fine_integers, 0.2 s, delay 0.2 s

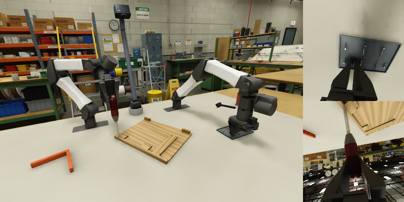R 272 -170 941, 84 10 -54, -11 99 1, 35. L 482 354 775, 0 1 -100, 7 100 0, 10. Camera 891 -222 1161, -88 34 -33, 38 93 -5
27157,-17046,94129,-1142,21409,717,3490,48249,35430,77507,-1050,-31348,-80,1039

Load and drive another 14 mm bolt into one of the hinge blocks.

27179,-17026,94082,-1136,21423,700,2490,48243,35391,77513,-1052,-31338,-40,0
